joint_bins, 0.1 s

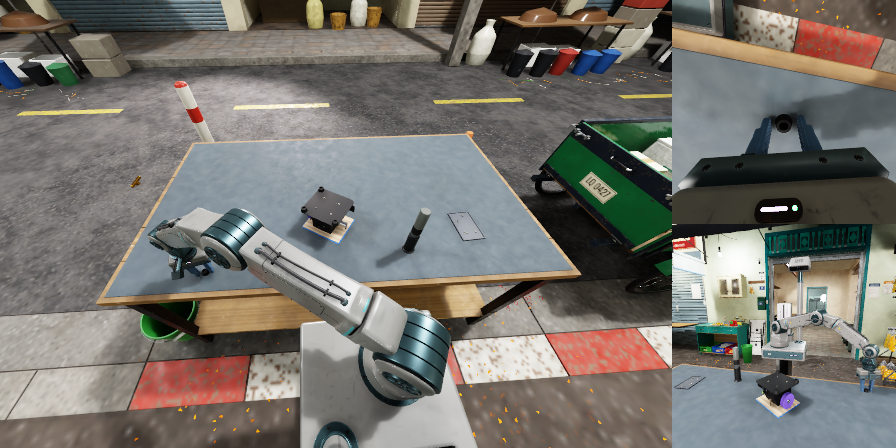R joints -56 70 5 54 -6 57 48, 418 581 12, 0 0 -100, -23 97 0, 36. Torso joints 511. Base. Camera -1 143 756, 62 -6 -78, -10 -99 0

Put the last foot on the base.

128 127 128 129 128 127 128 1 128 128 128 128
